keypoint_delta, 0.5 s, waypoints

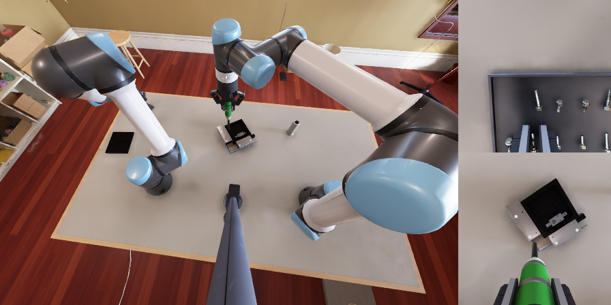R -4 508 455, 2 100 1, 99 -1 -12, 31. L -596 814 737, 0 100 0, -51 0 -86, 8. Camera 842, 0 91 42, 100 0 0

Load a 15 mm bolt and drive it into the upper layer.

R404512479528499498467501506 L500501500498501496502501504
